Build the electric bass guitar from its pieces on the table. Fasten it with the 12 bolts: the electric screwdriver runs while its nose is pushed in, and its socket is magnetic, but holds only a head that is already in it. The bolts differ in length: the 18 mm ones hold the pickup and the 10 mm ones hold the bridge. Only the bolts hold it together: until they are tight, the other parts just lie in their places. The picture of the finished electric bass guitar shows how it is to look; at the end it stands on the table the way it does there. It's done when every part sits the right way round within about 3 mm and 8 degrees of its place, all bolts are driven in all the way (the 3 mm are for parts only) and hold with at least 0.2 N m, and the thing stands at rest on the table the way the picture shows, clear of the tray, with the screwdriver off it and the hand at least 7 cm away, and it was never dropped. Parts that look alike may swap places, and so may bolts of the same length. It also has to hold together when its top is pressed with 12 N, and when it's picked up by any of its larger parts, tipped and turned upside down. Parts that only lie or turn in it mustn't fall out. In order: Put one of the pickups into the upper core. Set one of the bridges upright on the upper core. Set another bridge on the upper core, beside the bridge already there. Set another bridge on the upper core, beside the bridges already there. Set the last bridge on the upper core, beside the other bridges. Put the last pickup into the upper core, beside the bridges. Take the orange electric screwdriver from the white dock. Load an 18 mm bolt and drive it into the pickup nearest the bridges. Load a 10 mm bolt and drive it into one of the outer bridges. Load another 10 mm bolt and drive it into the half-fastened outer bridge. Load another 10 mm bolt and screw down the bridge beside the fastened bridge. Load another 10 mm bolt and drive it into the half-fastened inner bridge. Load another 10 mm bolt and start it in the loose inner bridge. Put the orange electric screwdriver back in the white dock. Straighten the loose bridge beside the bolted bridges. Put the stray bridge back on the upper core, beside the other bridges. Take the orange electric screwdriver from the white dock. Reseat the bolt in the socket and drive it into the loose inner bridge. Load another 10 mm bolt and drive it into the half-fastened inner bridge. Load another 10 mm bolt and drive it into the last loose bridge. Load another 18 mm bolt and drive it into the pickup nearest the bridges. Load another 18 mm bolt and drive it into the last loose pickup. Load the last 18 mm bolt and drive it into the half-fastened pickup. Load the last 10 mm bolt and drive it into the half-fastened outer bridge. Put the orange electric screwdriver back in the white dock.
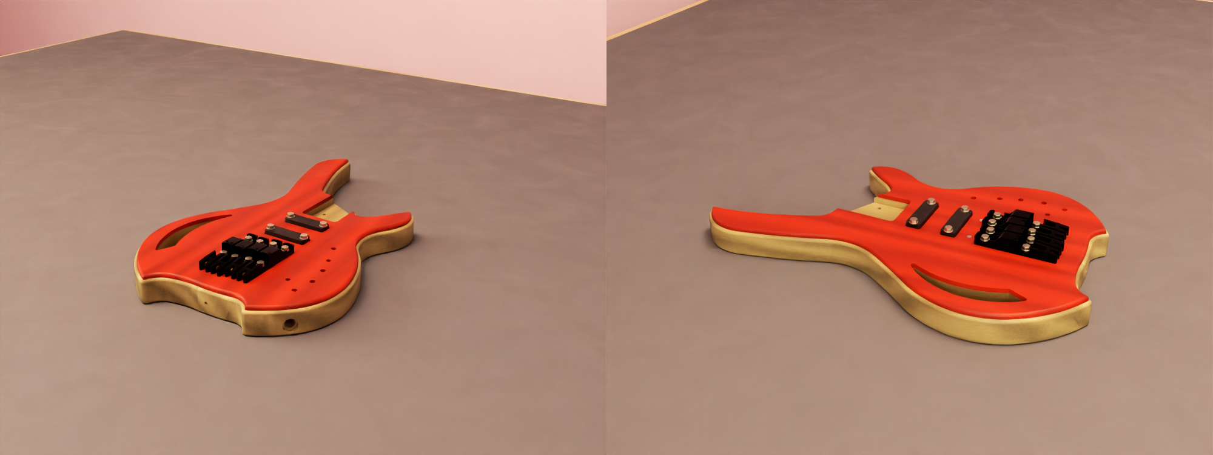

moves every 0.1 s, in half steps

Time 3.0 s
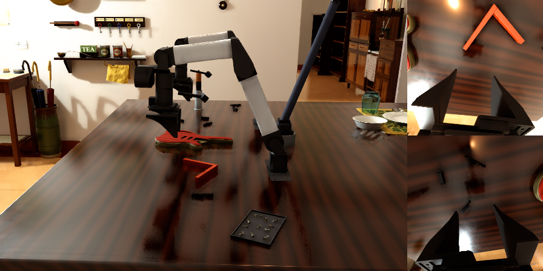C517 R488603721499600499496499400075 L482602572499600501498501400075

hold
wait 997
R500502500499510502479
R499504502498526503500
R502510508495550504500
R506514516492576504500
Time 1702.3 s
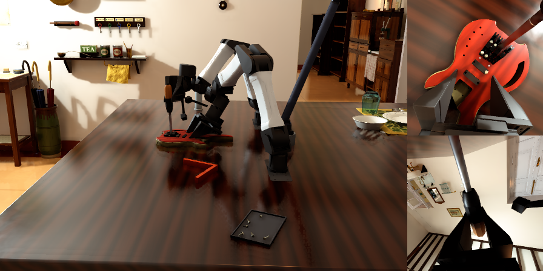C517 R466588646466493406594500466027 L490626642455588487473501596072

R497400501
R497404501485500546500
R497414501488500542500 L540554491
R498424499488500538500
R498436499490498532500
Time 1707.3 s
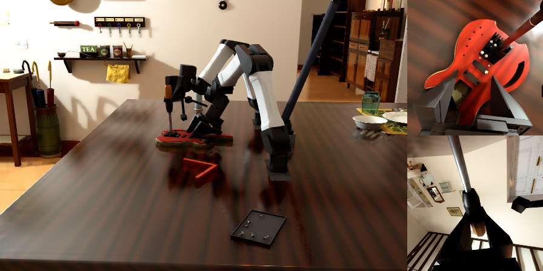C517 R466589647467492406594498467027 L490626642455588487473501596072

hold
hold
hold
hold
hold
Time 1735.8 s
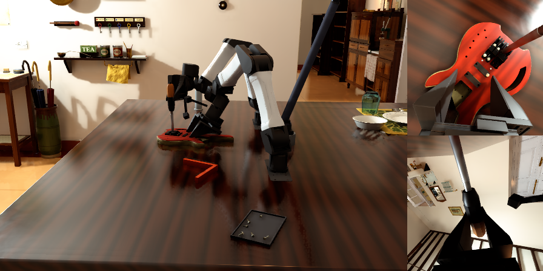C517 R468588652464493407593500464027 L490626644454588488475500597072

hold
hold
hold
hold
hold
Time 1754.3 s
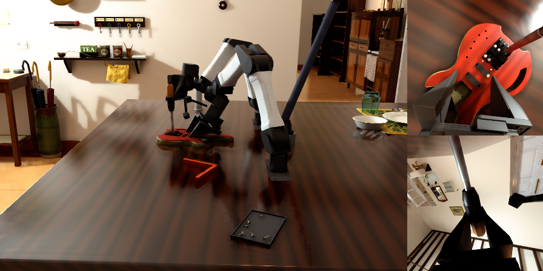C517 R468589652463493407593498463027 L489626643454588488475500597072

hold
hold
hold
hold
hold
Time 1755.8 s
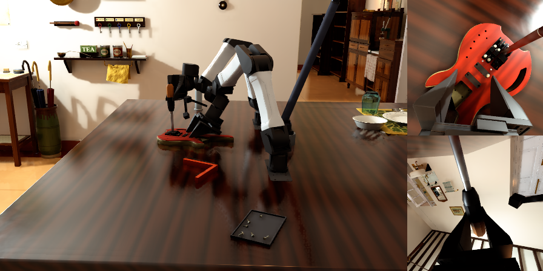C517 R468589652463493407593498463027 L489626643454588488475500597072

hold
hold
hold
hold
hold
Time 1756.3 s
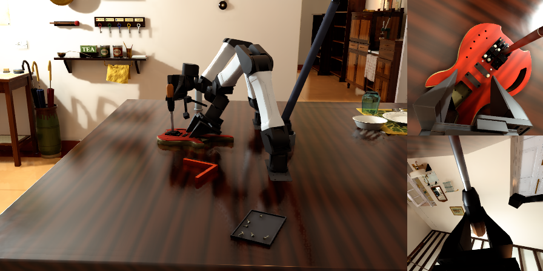C517 R468589652463493407593498463027 L489626643454588488475501597072

hold
hold
hold
hold
hold
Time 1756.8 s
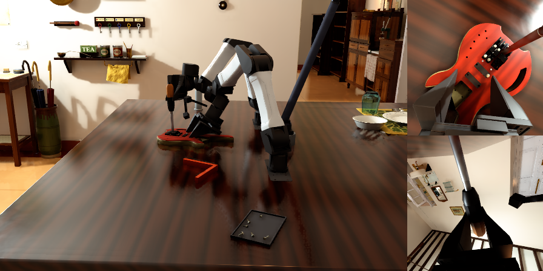C517 R468589652463493407593498463027 L489626643454588488475501597072

hold
hold
hold
hold
hold
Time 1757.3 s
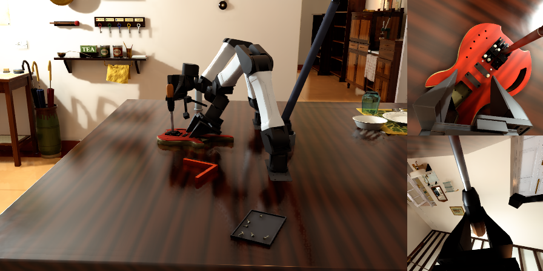C517 R468589652463493407593498463027 L489626643454588488475501597072

hold
hold
hold
hold
hold
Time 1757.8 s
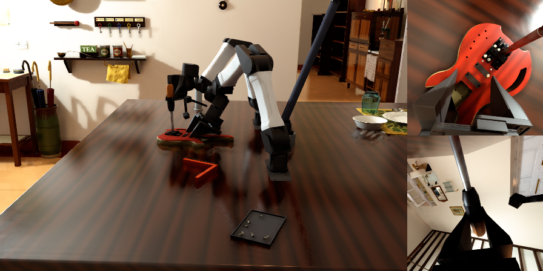C517 R468589652463493407593498463027 L489626643454588488475501597072

hold
hold
hold
hold
hold
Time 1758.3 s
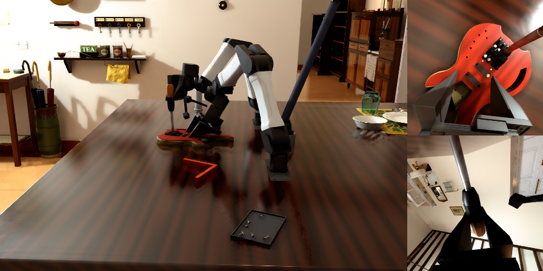C517 R468589652463493407593498463027 L489626643454588488475501597072

hold
hold
hold
hold
hold
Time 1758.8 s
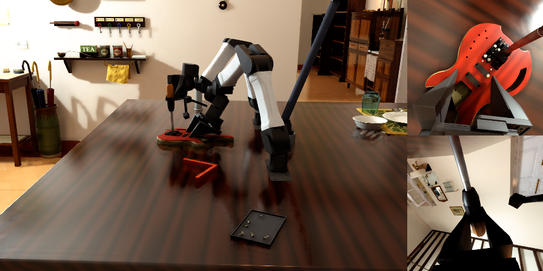C517 R468589652463493407593498463027 L489626643454588488475501597072

hold
hold
hold
hold
hold
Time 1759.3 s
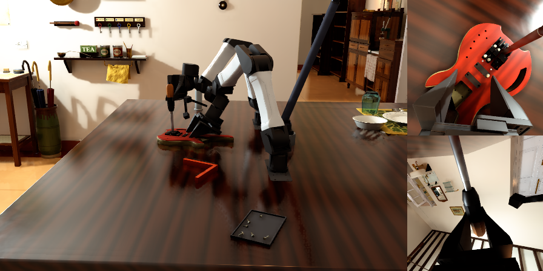C517 R467589652463493408593498463027 L489626643454588488475501597072

hold
hold
hold
hold
hold
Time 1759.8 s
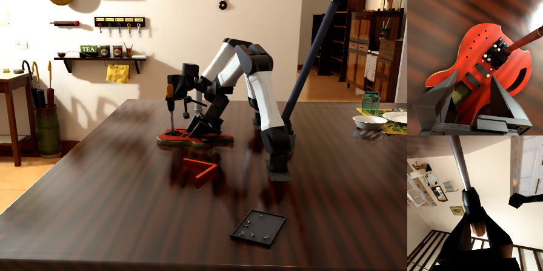C517 R468589652463493407593498463027 L489626643454588488475501597072

hold
hold
hold
hold
hold
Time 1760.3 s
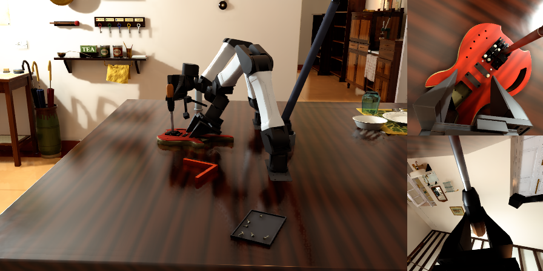C517 R468589652463493407593498463027 L489626643454588488475501597072

hold
hold
hold
hold
hold
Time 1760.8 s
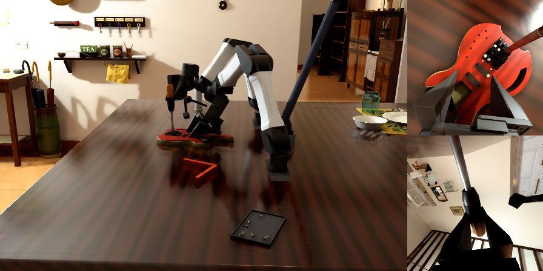C517 R468589652463493407593498463027 L489626643454588488475501597072

hold
hold
hold
hold
hold
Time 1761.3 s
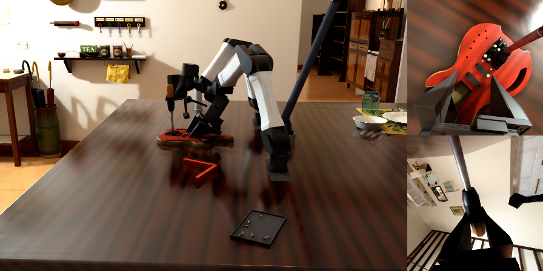C517 R467589652463493407593498463027 L489626643454588488475501597072

hold
hold
hold
hold
hold
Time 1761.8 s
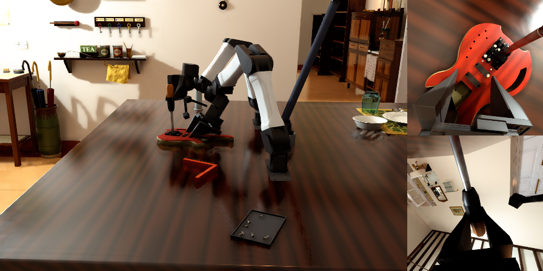C517 R468589652463493407593498463027 L489626643454588488475501597072

hold
hold
hold
hold
hold
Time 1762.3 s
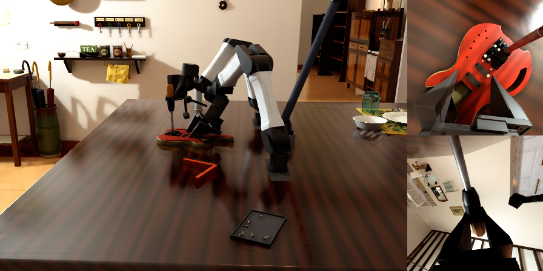C517 R468589652463493407593498463027 L489626643454588488475501597072

hold
hold
hold
hold
hold
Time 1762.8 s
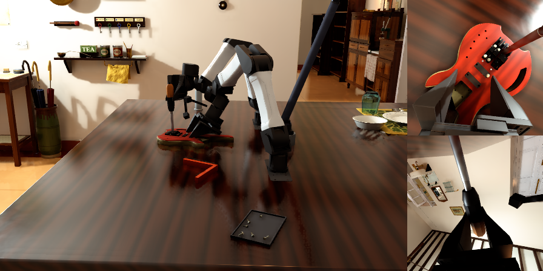C517 R468589652463493407593498463027 L489626643454588488475501597072

hold
hold
hold
hold
hold
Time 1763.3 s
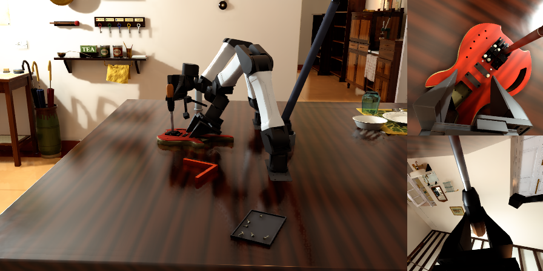C517 R468589652463493407593498463027 L489626643454588488475501597072

hold
hold
hold
hold
hold
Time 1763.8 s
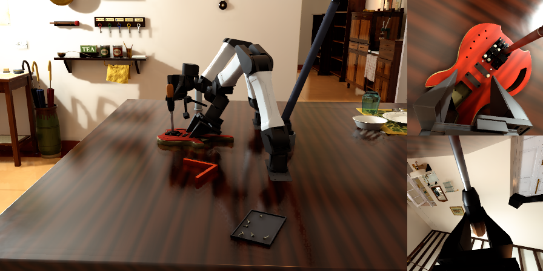C517 R468589652463493407593498463027 L489626643454588488475501597072

hold
hold
hold
hold
hold
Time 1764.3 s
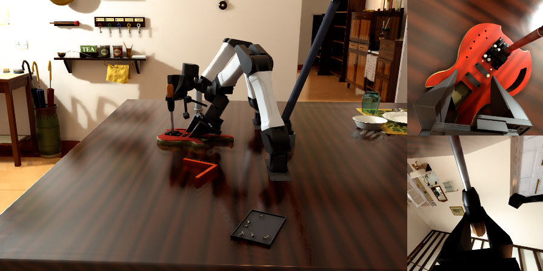C517 R468589652463493407593498463027 L489626643454588488475501597072

hold
hold
hold
hold
hold
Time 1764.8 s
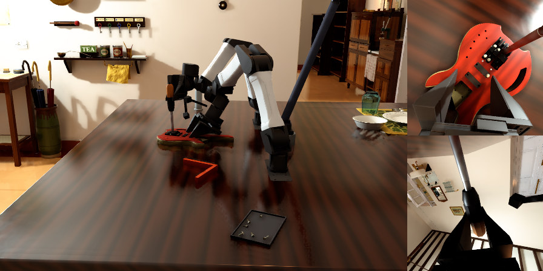C517 R468589652463494407593498463027 L489626643454588488475501597072

hold
hold
hold
hold
hold
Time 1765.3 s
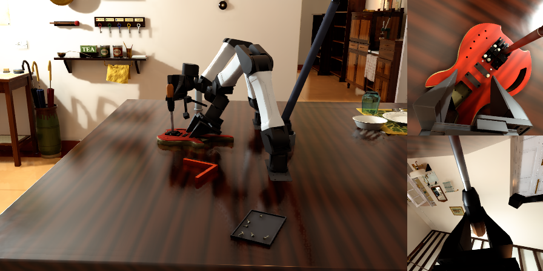C517 R468589652463494407593498463027 L489626643454588488475501597072

hold
hold
hold
hold
hold
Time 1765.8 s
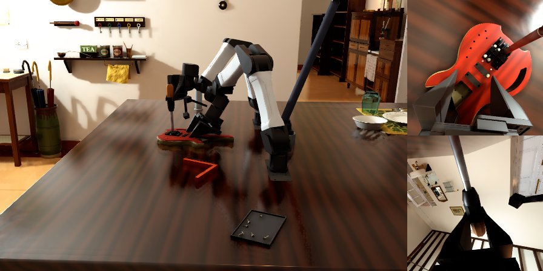C517 R468589652463494407593498463027 L489626643454588488475501597072

hold
hold
hold
hold
hold
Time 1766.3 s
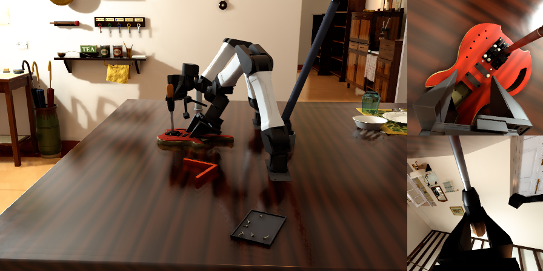C517 R468589652463494407593498463027 L489626643454588488475501597072

hold
hold
hold
hold
hold
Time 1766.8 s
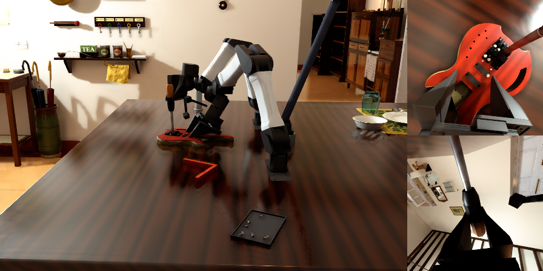C517 R468589652463494407593498463027 L489626643454588488475501597072

hold
hold
hold
hold
hold
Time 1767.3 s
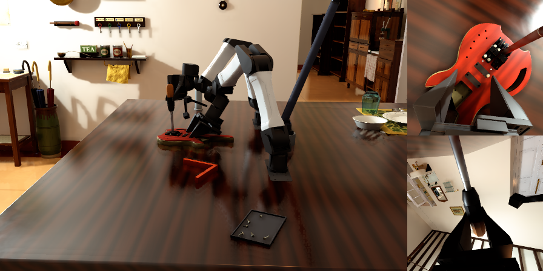C517 R468589652463494407593498463027 L489626643454588488475501597072

hold
hold
hold
hold
hold
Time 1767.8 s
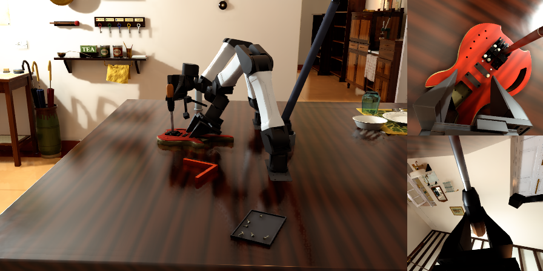C517 R468589652463494407593498463027 L489626643454588488475501597072

hold
hold
hold
hold
hold
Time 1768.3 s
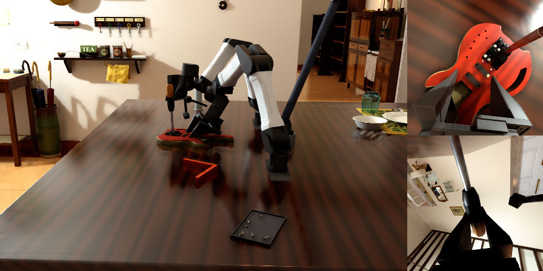C517 R467589652463494407593498463027 L489626643454588488475501597072

hold
hold
hold
hold
hold
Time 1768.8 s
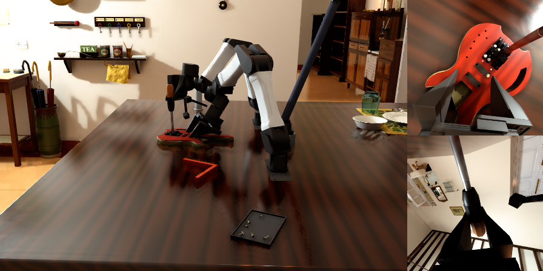C517 R467589652463494407593498463027 L489626643454588488475501597072

hold
hold
hold
hold
hold
